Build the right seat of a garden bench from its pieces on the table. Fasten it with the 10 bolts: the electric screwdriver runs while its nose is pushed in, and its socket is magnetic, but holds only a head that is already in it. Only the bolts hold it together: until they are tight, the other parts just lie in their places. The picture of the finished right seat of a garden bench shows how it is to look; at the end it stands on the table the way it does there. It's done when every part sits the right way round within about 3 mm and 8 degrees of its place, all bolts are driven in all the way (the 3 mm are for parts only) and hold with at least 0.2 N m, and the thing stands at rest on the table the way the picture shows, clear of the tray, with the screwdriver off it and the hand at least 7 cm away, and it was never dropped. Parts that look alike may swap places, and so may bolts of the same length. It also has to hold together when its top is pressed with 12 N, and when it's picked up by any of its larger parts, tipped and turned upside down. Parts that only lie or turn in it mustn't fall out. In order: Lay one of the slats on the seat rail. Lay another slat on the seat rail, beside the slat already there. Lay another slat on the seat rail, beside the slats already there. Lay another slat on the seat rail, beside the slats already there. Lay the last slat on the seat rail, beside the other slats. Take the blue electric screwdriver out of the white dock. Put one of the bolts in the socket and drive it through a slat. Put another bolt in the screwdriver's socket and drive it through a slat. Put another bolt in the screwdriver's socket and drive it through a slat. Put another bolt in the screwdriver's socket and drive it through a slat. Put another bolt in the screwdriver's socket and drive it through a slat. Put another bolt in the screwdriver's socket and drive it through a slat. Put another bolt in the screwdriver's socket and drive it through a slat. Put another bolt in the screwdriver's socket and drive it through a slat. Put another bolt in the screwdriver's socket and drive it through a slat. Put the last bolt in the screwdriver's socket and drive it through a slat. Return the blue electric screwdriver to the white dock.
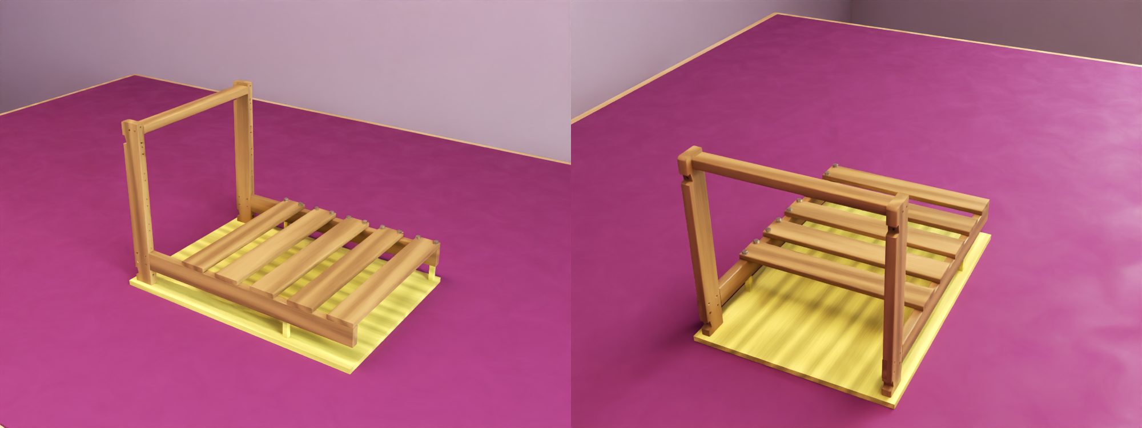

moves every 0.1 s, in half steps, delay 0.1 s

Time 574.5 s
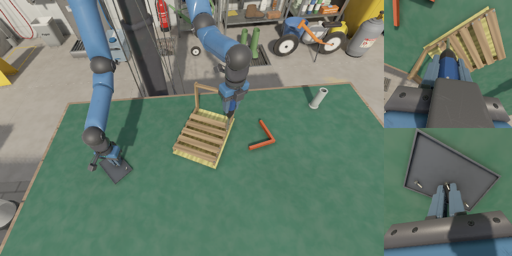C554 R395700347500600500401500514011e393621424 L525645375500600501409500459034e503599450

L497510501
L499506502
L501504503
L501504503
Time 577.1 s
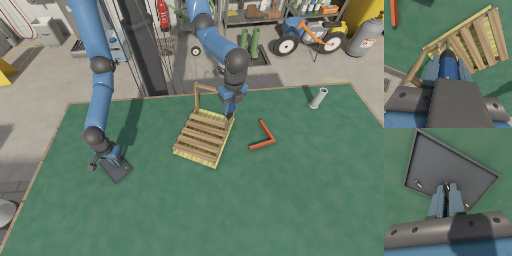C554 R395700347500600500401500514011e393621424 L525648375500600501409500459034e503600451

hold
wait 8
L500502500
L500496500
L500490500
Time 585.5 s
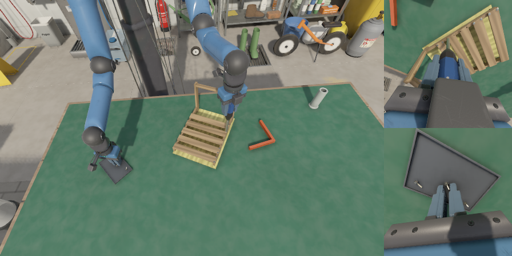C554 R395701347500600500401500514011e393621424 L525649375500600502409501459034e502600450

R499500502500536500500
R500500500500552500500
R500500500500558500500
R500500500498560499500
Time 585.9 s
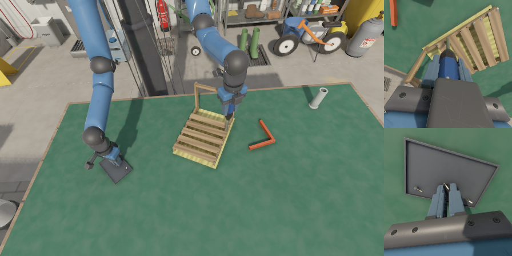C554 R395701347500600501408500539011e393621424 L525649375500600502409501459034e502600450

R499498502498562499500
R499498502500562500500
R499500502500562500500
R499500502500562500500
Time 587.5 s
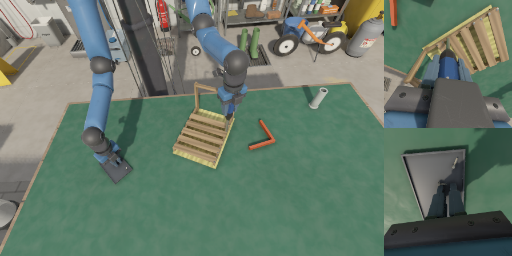C554 R395701347500600501567500574011e393621424 L525649375500600502409501459034e502600450

R498498499498560499500
R497500501500562500500
R499500502500562500500
R499498502500562500500
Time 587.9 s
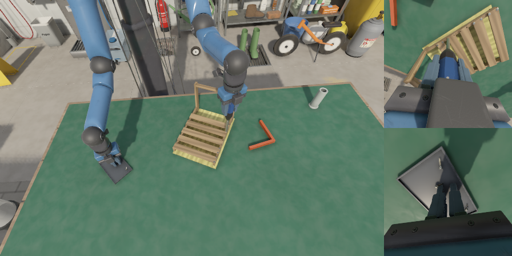C554 R395701347500600500594500535011e393621424 L525649375500600502409501459034e502600450

R499498502500562500500
R500500500500562500500
R500500500500562500500
R499500502498562499500
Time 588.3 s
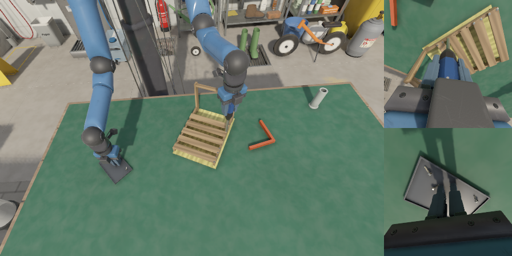C554 R395701347500600501599500488011e393621424 L525649375500600502409501459034e502600450

R499498502498562499500
R499498502500562500500
R500500500500562500500
R499500502500562500500
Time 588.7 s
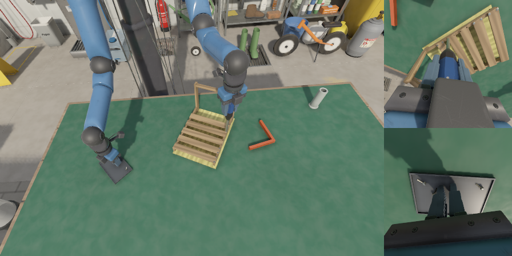C554 R395701347500600501583500444011e393621424 L525649375500600502409501459034e502600450

R499500502500562500500
R499500502500562500500
R500498500500562500500
R498498499500562500500
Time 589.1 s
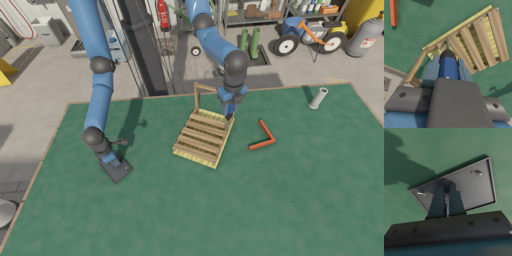C554 R395701347500600501548501412011e393621424 L525649375500600502409501459034e502600450

R498500499498560499500
R500500500498562499500
R501498503500562500500
R502498501500562500500
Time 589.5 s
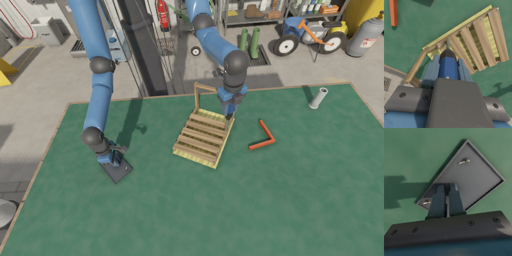C554 R395701347500600500502500400011e393621424 L525649375500600502409501459034e502600450

R500498500500562500500
R500498500500562500500
R499500502500562500500
R499500502500560500500
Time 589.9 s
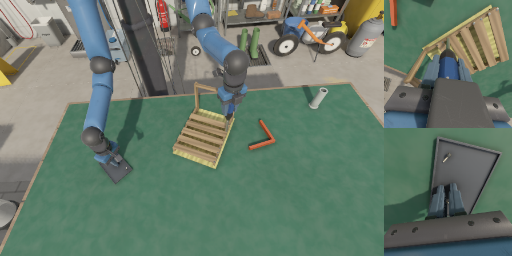C554 R395701347500600501456501410011e393621424 L525649375500600502409501459034e502600450

R499500502500560500500
R499498502500562500500
R500498500500562500500
R500500500500562500500
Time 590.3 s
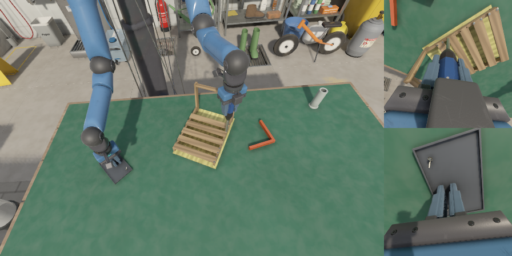C554 R395701347501600501420501440011e393621424 L525649375500600502409501459034e502600450

R500500500500554500500
R497500501500538500497
R497500501500522500500
hold
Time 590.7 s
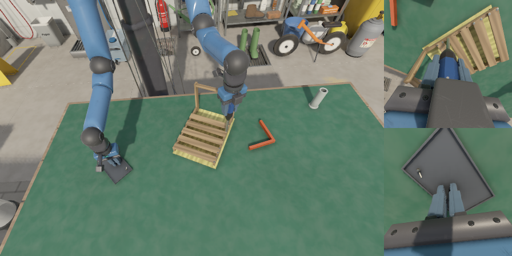C554 R395701347501600501403501476011e393621424 L525649375500600502409501459034e502600450

R501500503500502500497
hold
hold
R500498500
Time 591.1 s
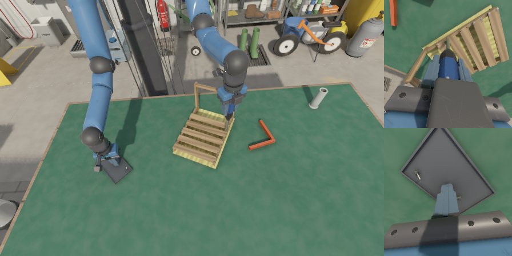C554 R394701347501600501402501480000e393621424 L525649375500600502409501459034e502600450

R499492502
R499482502
R499478502
R500478500
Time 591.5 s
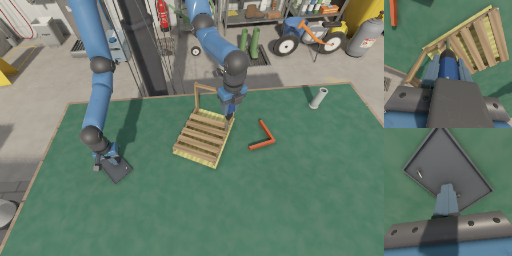C554 R394699347501600501402501480000e393621424 L525649375500600502409501459034e502600450

R500482500
hold
hold
hold
hold
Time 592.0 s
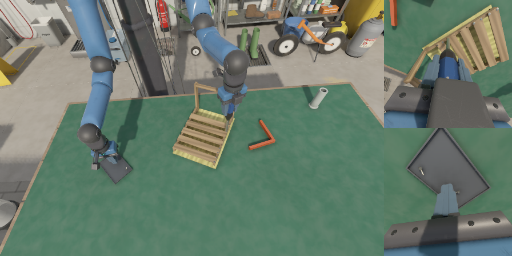C554 R394696347501600501402501480000e393621425 L525649375500600502409501459034e502600450

R499498502500500500511
R499494502
R500490500
hold
hold
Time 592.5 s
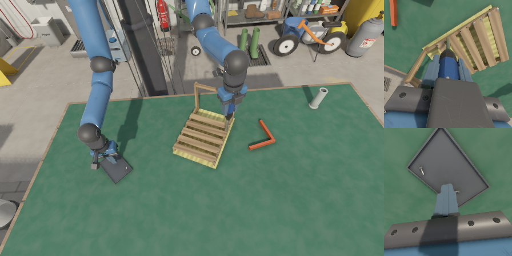C554 R394695347501600501402501480000e393621425 L525649375500600502409501459034e502600450

hold
hold
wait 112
R499492502
R499482502500498500500
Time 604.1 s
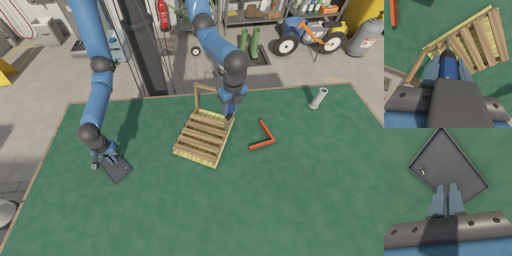C554 R394695347501600501402501480011e393621425 L525649375500600502409501459034e502600450

R499478502500484500500
R499478502498466499500
R498480503500452500500
R498480503500442500500
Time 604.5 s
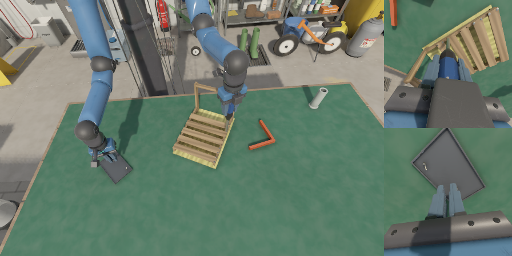C554 R394691347501600500406501467011e393622426 L525649375500600502409501459034e502600450

R500480504500436500500
R500480504500436500500
R499482502500438500500
R498482503500438500500
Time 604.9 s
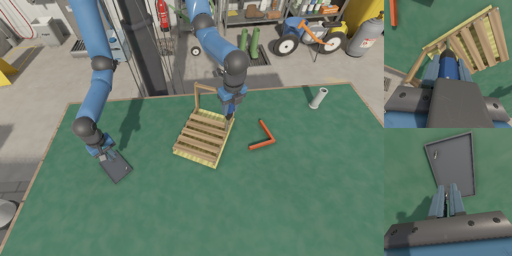C554 R394686347501600500431501428011e393622427 L525649375500600502409501459034e502600450

R498484503500438500500
R498486503500436500500
R498484503500436500500
R498484503500438500500
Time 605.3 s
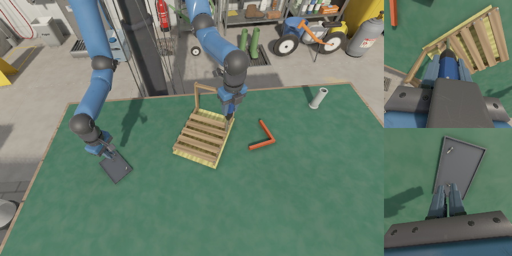C554 R394683348501600500472501404011e393622428 L525649375500600502409501459034e502600450

R499484502500438500500
R499486502501438498500
R498486503501436498500
R498484503500436500500
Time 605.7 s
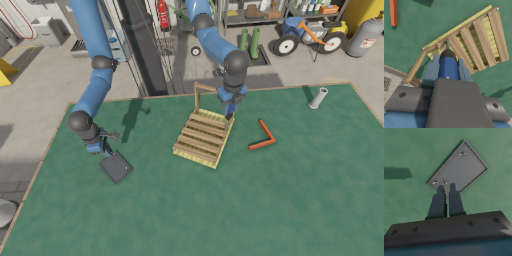C554 R394680348501600501520500402011e392623428 L525649375500600502409501459034e502600450

R500484504500438500500
R501484503500438500500
R501484503500436500500
R501482503500436500500
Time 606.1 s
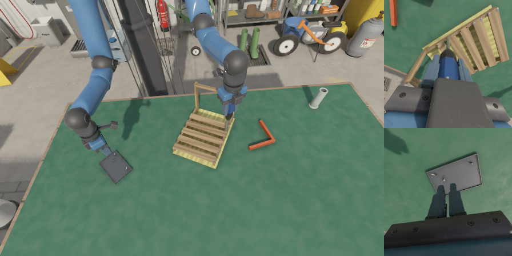C554 R393676349501600501563500423011e392623429 L525649375500600502409501459034e502600450

R498482503500438500500
R498480503500438500500
R498480503500438500500
R497478505500438500500
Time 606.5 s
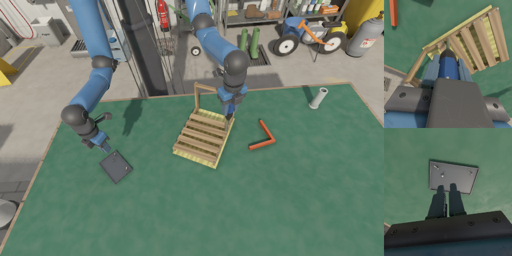C554 R393672350501600501592500461011e392623429 L525649375500600502409501459034e502600450

R498480503500450500500
R499486502500466500500
R499492502500480500500
hold
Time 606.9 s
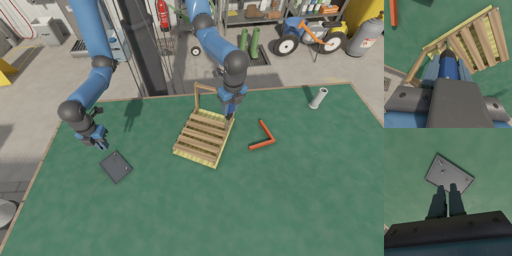C554 R393668350501600501600499498011e392623429 L525649375500600502409501459034e502600450

hold
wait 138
R500500500
R500506500500492500500
R499512502500480500500
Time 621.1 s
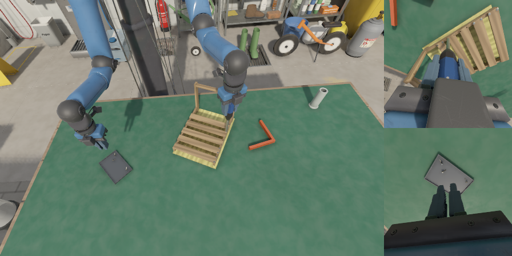C554 R393668350500600501600500501011e392623429 L525649375500600502409501459034e502600450

R500520504500466500500
R500526504500452500500
R501528503500444500500
R501526503500442500500
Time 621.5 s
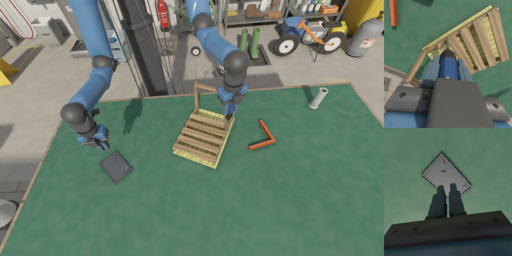C554 R393673350500600501597499526011e392623430 L525649375500600502409501459034e502600450

R498524503498444499500
R498524503498444499500
R499524502500442500500
R499522502500442500500
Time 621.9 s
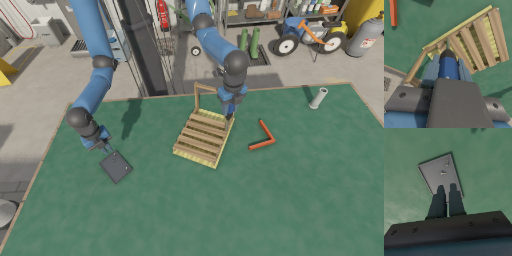C554 R393678351501600501577499564011e392623431 L525649375500600502409501459034e502600450

R499522502500442500500
R500522504500442500500
R499522502498442499500
R499522502498442499500
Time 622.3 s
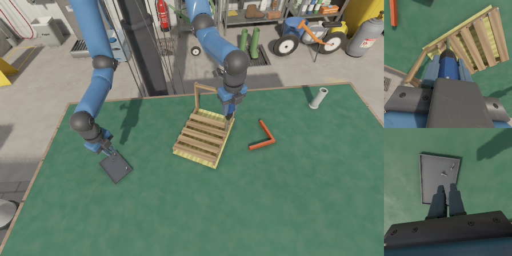C554 R393684351500600501541499591011e392623431 L525649375500600502409501459034e502600450

R499524502500442500500
R498524503500444500500
R499526502500444500500
R501530503499448502500
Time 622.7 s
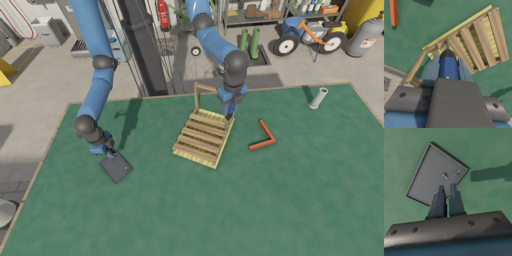C554 R393689352501600501498499600011e392623431 L525649375500600502409501459034e502600450

R499524502497460501500
R498516503498474499500
R499506502
R500500500500498500500
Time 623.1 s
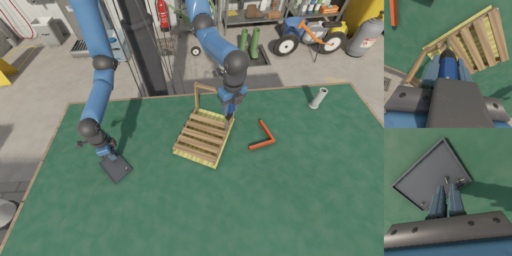C554 R393695352500600500467500594011e392623431 L525649375500600502409501459034e502600450

R500498500
hold
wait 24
R499500502500500500503
R499504502500498500500
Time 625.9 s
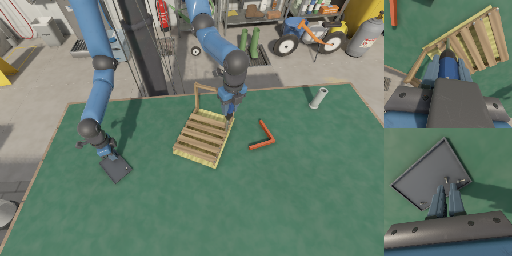C554 R393695352500600500466500594011e392623431 L525649375500600502409501459034e502600450

R497514501500494500500
R498518499500494500497
R497520501500494500500
R499518502
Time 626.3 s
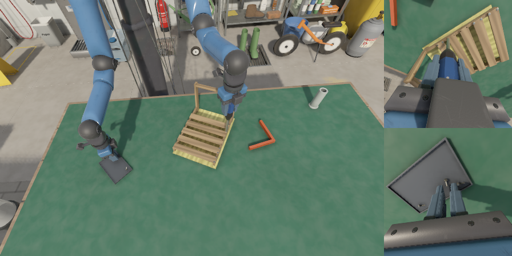C554 R392698352500600500464500593014e392623430 L525649375500600502409501459034e502600450

R500516500
R500510500500500500497
hold
R500500500500500500497
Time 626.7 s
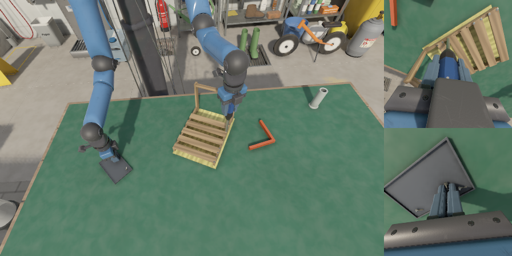C554 R392701352500600501462499592007e392623429 L525649375500600502409501459034e502600450

hold
R499498502
R499490502
R499482502
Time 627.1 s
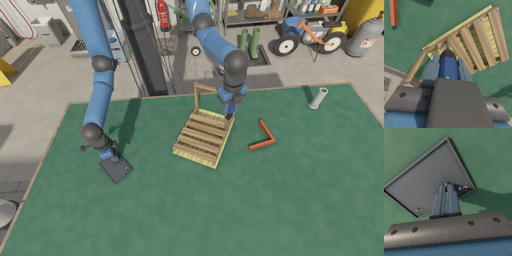C554 R392701352500600501462499592002e392623429 L525649375500600502409501459034e502600450

R499476502
R499478502
R499488502
hold
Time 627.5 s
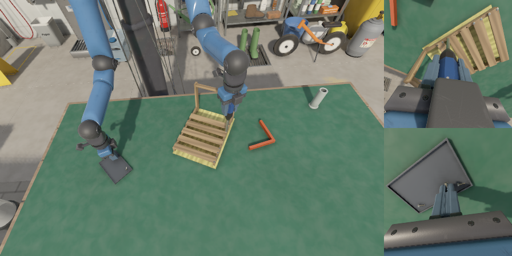C554 R392697352500600501462499592002e392623431 L525649375500600502409501459034e502600450

hold
R500498500
hold
hold
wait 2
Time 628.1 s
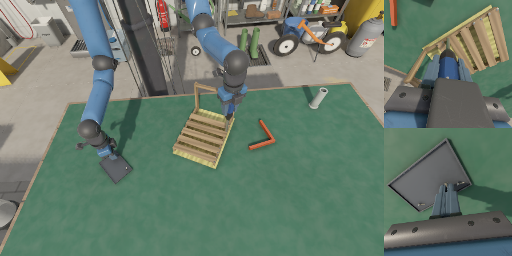C554 R392696352500600501462499592002e392623431 L525649375500600502409501459034e502600450

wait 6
R500496500
R500486500 L500500500
R507482500499504497500 L500504500
R521486501500514496500 L499506502
R538490500501528494500 L499508502
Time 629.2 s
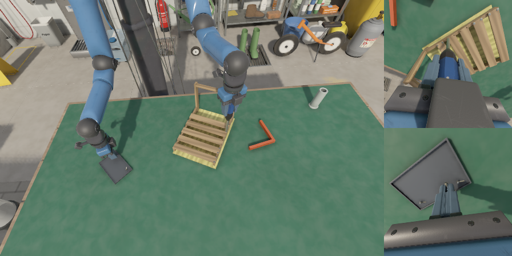C554 R393694352501600501463500593002e392623431 L525650375500600502409501460034e502600450

R555494498504544490500 L500510500
R566494500505554484500 L500512500
R566494500508558484500 L502512501
R561492500509558485500 L502512501
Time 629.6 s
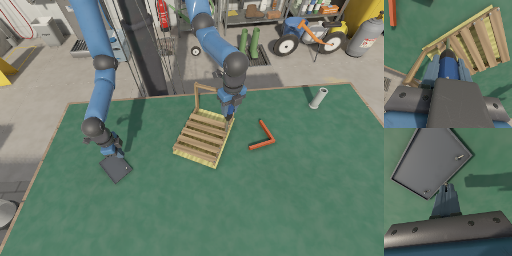C554 R404692352509600501493499600002e394623430 L525651375501600502409501459034e502599450

R558492498511558486500
R557492499513560487500
R555492498514558485500
R554492496517558484500
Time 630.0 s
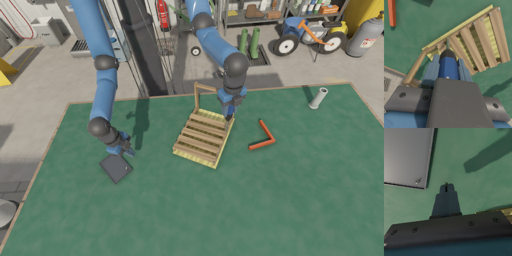C554 R417691352520598503537490592002e395623429 L525651375500600502409501459034e503599450

R553492497518558485500 L500512500
R552494499520556486500
R549496500520556486500
R548494499523556486500
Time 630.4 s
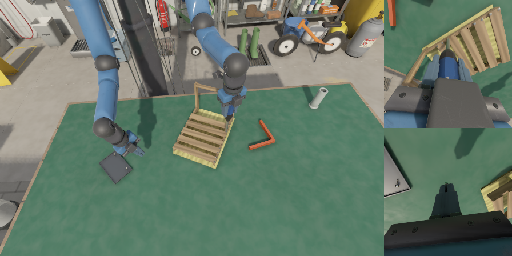C554 R428689352532595505570473566002e397622427 L525651375500600502409501459034e503599450

R549494500524556487500 L502510501
R550494498526554488500
R548494499529554487500
R548494499529554487500
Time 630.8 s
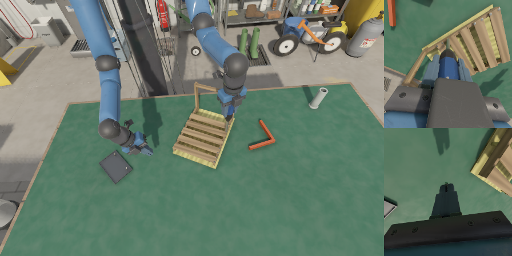C554 R439688352543590505587457525002e398622426 L525652375500600502409501459034e503599450

R547494500531552488500 L502512501
R547492500533550488500
R549492500533550488500
R552492499534548486500
